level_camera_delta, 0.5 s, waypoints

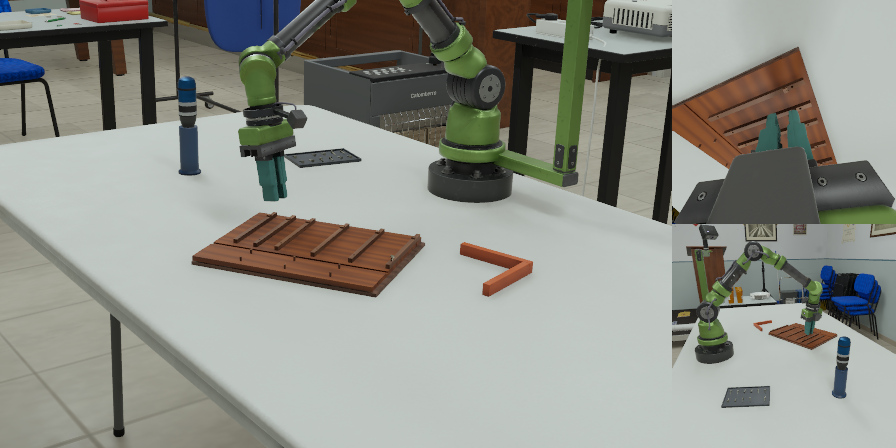R -98 526 1650, 14 98 -11, 58 1 81, 13. Camera 598, 1 33 94, 100 -2 0

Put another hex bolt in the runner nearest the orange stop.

R445503685525521530505
